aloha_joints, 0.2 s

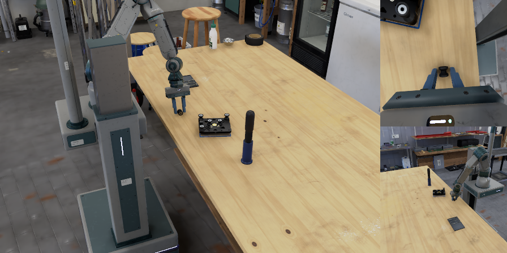R joints 47 44 -41 136 43 16 61, 37 -338 20, -29 1 -96, 3 100 0, 33. Torso joints 496. Base. Camera -1564 210 1006, 79 -30 -54, -36 -93 -1
[0.812, 0.776, -0.715, 2.366, 0.749, 0.283, 1.058, 0.30, 0.496, 0.000, 0.000, 0.000]

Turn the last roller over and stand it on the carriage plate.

[1.118, 0.656, -0.502, 2.380, 0.802, 0.260, 0.860, 0.30, 0.496, 0.000, 0.000, 0.000]
